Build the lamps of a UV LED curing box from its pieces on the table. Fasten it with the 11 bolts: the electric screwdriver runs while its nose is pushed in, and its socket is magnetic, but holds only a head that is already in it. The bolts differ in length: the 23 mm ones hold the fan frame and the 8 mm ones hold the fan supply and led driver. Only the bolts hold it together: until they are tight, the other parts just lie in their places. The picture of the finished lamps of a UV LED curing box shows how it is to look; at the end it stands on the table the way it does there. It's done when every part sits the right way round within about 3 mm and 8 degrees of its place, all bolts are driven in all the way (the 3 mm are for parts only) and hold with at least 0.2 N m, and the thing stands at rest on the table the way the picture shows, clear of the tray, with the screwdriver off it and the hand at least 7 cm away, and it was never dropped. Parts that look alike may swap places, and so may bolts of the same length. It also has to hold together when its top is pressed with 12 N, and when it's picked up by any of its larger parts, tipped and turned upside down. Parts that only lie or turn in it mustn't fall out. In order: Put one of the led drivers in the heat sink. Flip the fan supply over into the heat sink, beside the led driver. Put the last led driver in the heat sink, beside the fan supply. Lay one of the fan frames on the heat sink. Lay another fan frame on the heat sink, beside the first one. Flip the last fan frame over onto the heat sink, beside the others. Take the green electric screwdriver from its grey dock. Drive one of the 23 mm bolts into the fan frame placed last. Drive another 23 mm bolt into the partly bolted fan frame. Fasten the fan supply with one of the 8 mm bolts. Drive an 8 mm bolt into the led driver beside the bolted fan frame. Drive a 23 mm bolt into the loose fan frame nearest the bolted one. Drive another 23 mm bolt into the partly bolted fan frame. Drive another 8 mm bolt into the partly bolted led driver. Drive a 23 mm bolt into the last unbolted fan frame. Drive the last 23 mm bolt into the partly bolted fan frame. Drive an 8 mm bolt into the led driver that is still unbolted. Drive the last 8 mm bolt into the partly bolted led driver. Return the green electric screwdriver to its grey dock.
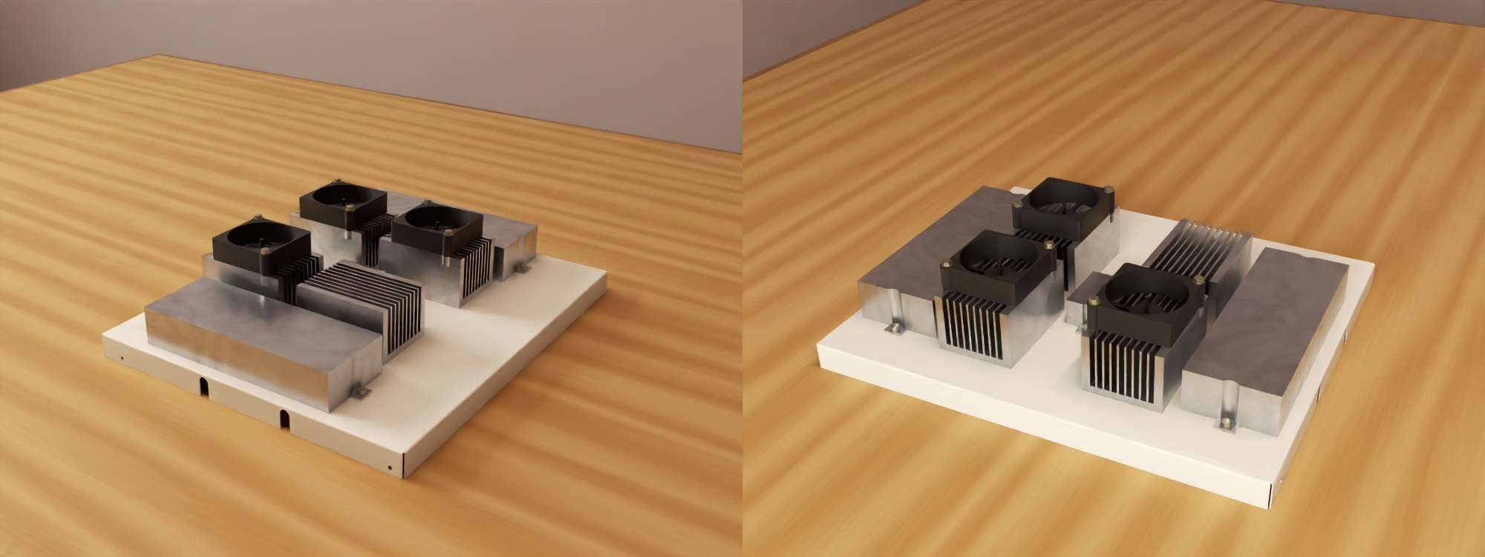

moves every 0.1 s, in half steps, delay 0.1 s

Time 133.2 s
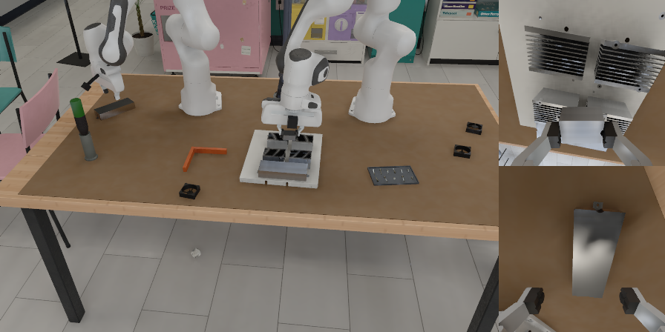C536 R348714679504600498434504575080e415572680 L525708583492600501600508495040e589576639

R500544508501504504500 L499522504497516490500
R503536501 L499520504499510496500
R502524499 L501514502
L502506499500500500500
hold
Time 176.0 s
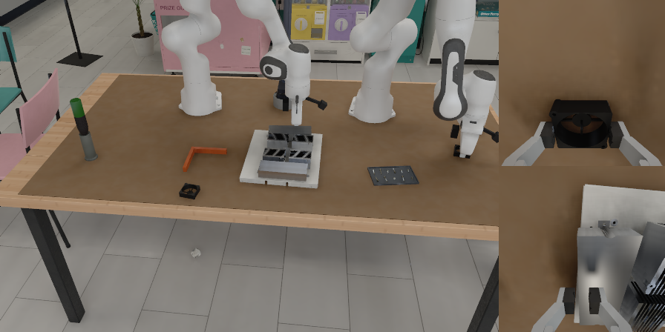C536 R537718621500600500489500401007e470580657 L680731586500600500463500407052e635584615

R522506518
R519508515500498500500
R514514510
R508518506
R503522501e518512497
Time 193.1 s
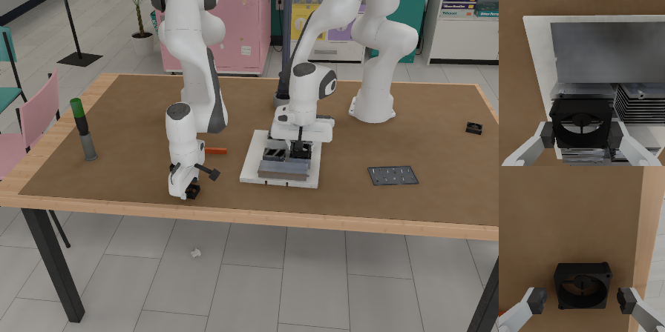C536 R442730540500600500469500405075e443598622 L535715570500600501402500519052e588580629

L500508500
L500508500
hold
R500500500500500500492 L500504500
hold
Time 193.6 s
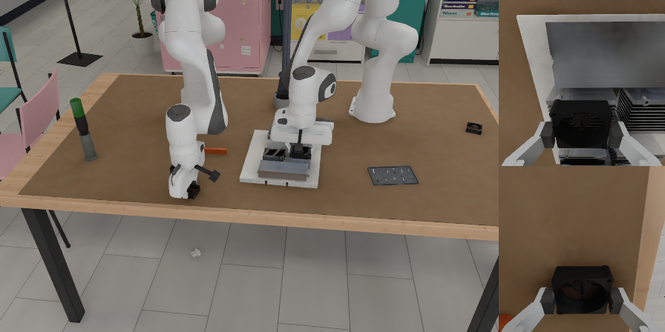C536 R442731540500600500470500405052e443598622 L534716570500600500402500519052e586581628

hold
L498502501
hold
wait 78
R500498500 L501502502500500500515
R500492500 L501502502500500500510
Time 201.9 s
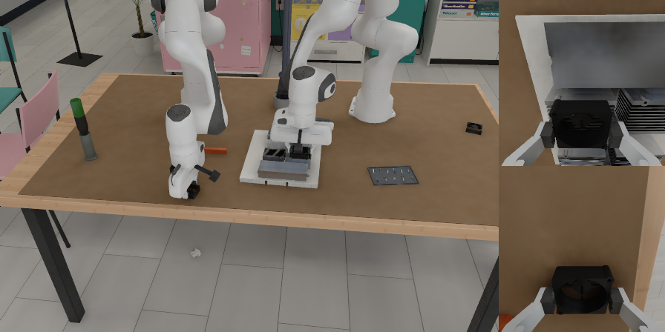C536 R442731540500600500470500405052e443598622 L534717570500600500402500519052e586581628

R499482498
R499466498
R504452499
R516442505
R531442513503498501500 L500498500
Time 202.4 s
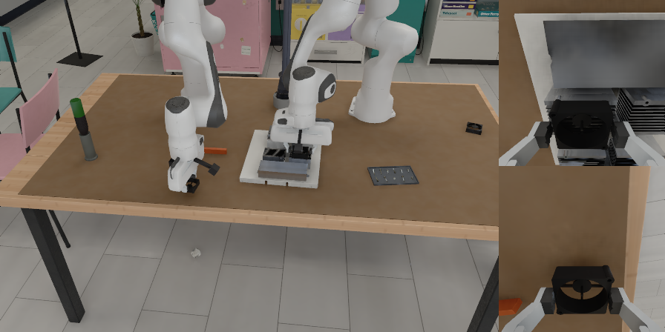C536 R443723540501600500470500405052e443595625 L534717570500600500402500519062e586581628

R551444524 L499492498
R566450532502496499500 L499484498
R578456536500496500500 L501472497
R581462538500496500500 L506464498500498500500
R583468539500494500500 L517458495500492500500
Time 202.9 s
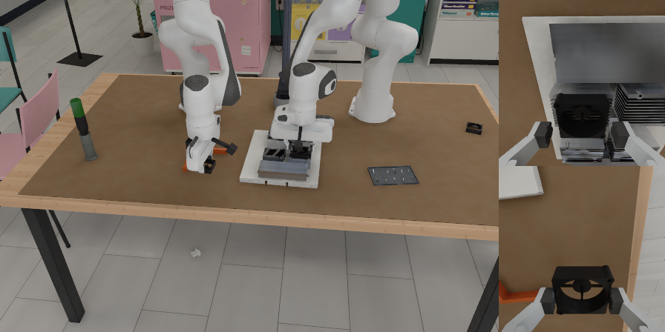C536 R459710547500600500472500404052e447585636 L534713570500600500402500519062e588580629

R584476541502494499500 L535462491502484499513
R589486544502496499500 L556476485500476500500
R593492542502496499500 L574492481500468500500
R593498542500494500500 L583500476500464500500
R591500543500494500500 L582504475500462500500
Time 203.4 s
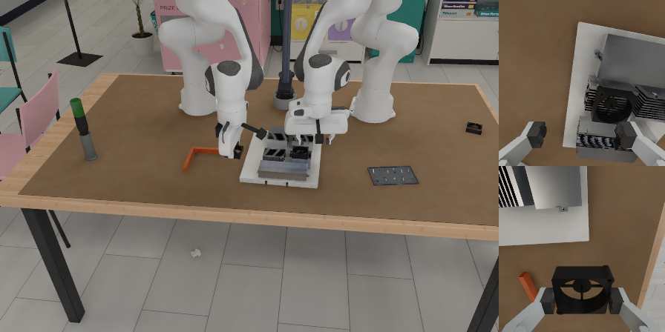C536 R482705558500600501476501403052e452580644 L548706566500600500400500498075e596575634

R589498544500494500500 L584506474500462500500
R590496546 L585506476502462499500
R589500544502496499500 L585506476501462497500
R581504540501496497500e530504509 L583506476499462498500
R566510530499496498500 L582506475499462498500
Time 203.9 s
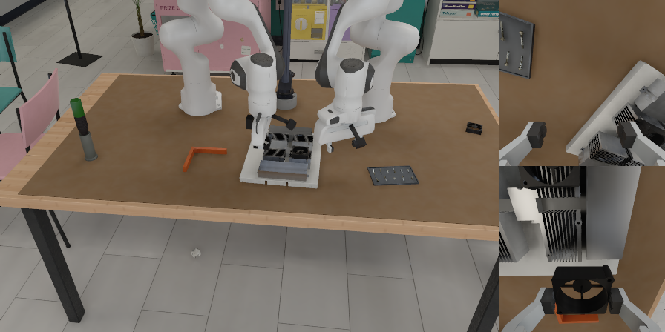C536 R505705570500600501480501402052e458580647 L570708560500600500407500464075e602574633

R546512519 L578504474500462500500
R522516510500498500500 L574506475500462500500
R508512504 L573508477499462498500
R500506500 L573508479499462498500
L576508481500462500500
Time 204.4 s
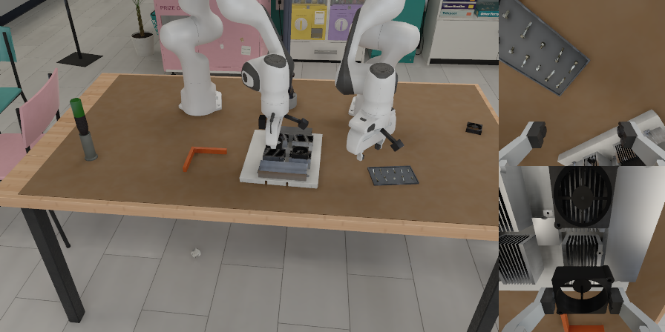C536 R513708574500600501482501402052e463582647 L590709553500600500425500434075e605574631

R500500500 L581508483500462500500
L586510488499462498500e507504487
L594506492499462498500
L597504495500464500500
L602504498500464500500
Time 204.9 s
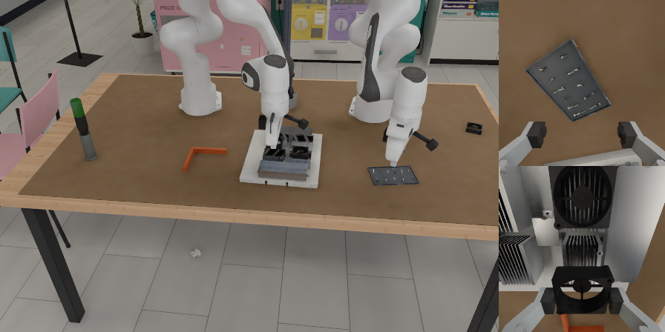C536 R513708574500600501482501402052e463582647 L613711550500600500453500412075e608575627

L601506502499464498500
L601506508499466498500
L596504514499468498500
L596502520500468500500
L594502525500470500500
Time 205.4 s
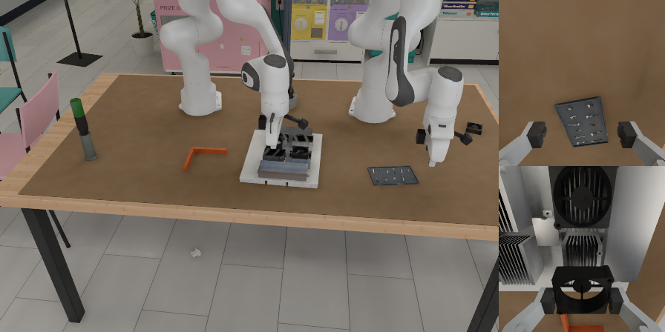C536 R513708574500600501482501402052e463582647 L639712552500600500482500402075e614576625

L595504531499470498500
L595504536499470498500
L594502540500470500500e517502495
L593502542500472500500
L590506546499472498500
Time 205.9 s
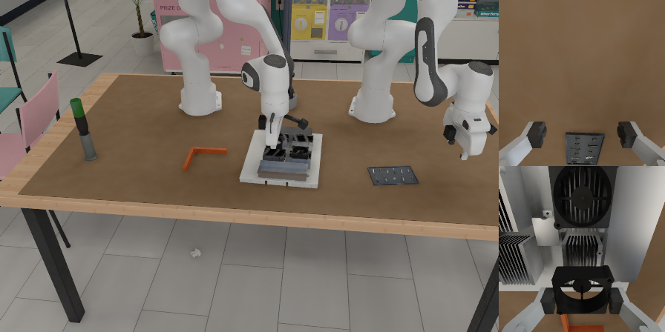C536 R513708574500600501482501402052e463582647 L664713561500600500510500400075e620577624

L588508548499470498500
L583506552500470500500
L580502555502470499500
L577502560502470499500
L573504565500470500500
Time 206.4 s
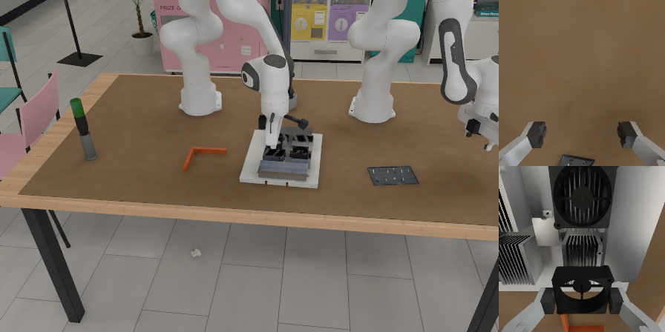C536 R513708574500600501482501402052e463582647 L686714575500600500536500407075e626578623

L569506573500470500500
L562506579499468498500
L553506584499466498500
L544506589500466500500e517500507
L535504592502464499500
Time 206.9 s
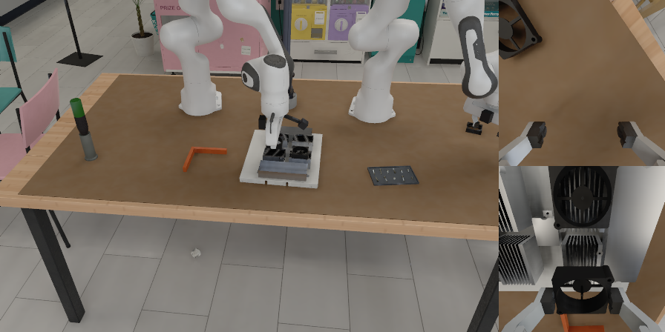C536 R513708574500600501482501402052e463582647 L702716595500600499562499421075e633578624

L523506593502464499500
L513506590500464500500
L505512584500466500500
L502520568502470499500
L500528552502478499500
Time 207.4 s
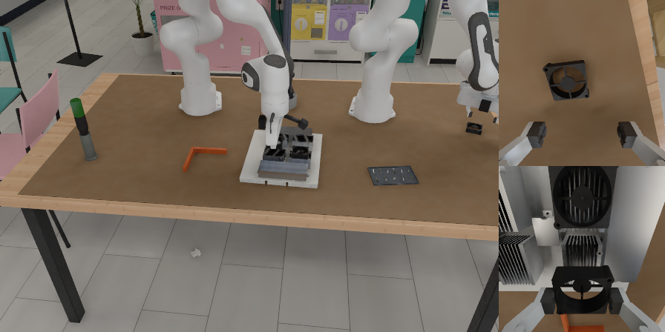C536 R513708574500600501482501402052e463582647 L707718618500600499584499445075e637577629

L499534530500488500500
L498536513500494500500
L501530502
L500520500
hold
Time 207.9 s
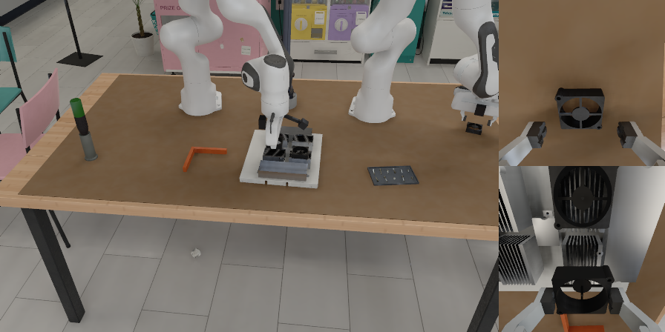C536 R513708574500600501482501402052e463582647 L707726624501600500588499452075e644582624

L500502500
hold
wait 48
R500502500
R500506500 L500502500
R497514499 L500506500
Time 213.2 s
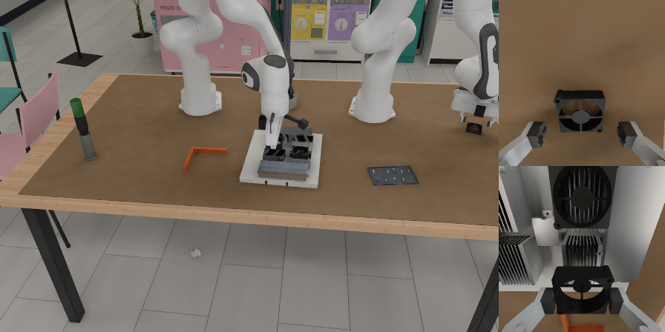C536 R513709574500600501482501402052e463582647 L707726624501600500588499452075e645582623

R497522499 L498512501
R497528499 L498516501
R500526500 L497516499
R500522500 L497516499
R500514500 L500512500
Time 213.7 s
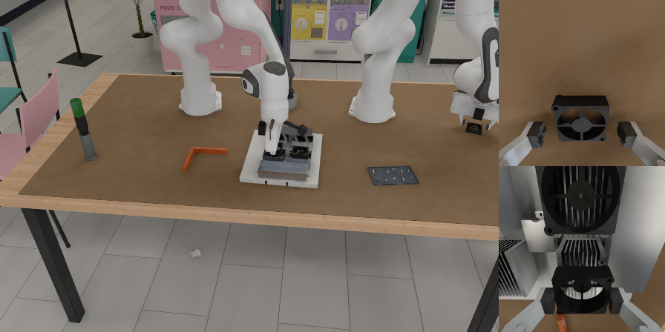C536 R513714573500600501482501402052e464584644 L706730624501600500588499452075e647584621

R502508499 L500506500500498500473
R501506502 L500502500500498500500
R501506502
hold
R500502500
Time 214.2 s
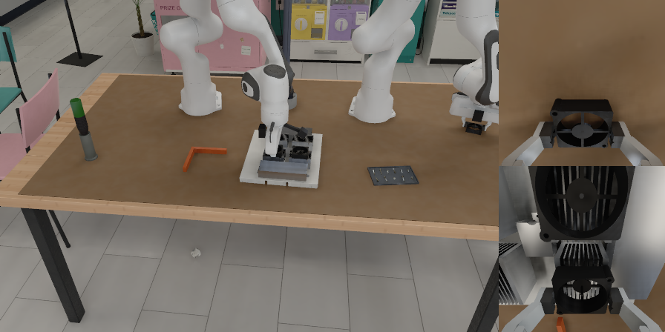C536 R513716574500600501482501402052e465585643 L706731624501600500588499453052e648586620

R498502501 L500500500500500500492
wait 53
R500502500501500502514 L500498500
R500502500501500502510 L500494500
L502486499
L502470499
